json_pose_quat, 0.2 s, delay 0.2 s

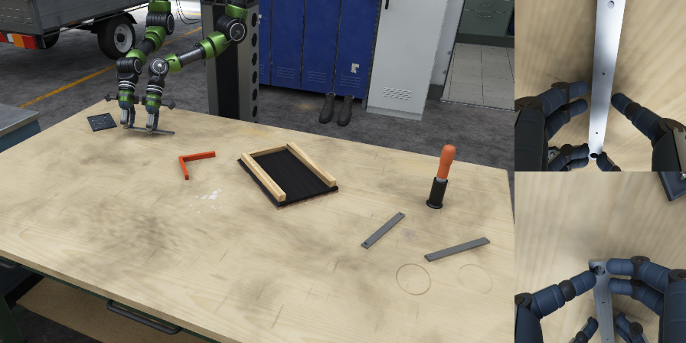R 575 -119 35, 12 -6 -99, -89 -44 -8, 10, tips 0 -13 128, 12 15 131, -12 15 131. L 535 -37 24, 8 -19 -98, 90 43 -1, 25, tips 0 21 144, 12 -21 145, -12 -21 146. Base. Camera 1740 956 764, -78 -34 -53, -40 92 0
{"right": {"position": [0.575, -0.119, 0.035], "rotation": [0.006, -0.846, 0.529, -0.068], "gripper": 0.010, "thumb": [0.000, -0.013, 0.128], "index": [0.012, 0.015, 0.131], "middle": [-0.012, 0.015, 0.131]}, "left": {"position": [0.535, -0.037, 0.024], "rotation": [0.086, 0.530, 0.842, -0.058], "gripper": 0.025, "thumb": [0.000, 0.021, 0.144], "index": [0.012, -0.021, 0.145], "middle": [-0.012, -0.021, 0.146]}, "base": [0.000, 0.000, 0.000]}

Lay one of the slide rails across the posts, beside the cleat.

{"right": {"gripper": 0.000, "thumb": [0.000, 0.000, 0.119], "index": [0.012, 0.005, 0.126], "middle": [-0.012, 0.003, 0.124]}, "left": {"gripper": 0.001, "thumb": [0.000, 0.005, 0.140], "index": [0.012, -0.007, 0.143], "middle": [-0.012, -0.007, 0.143]}}
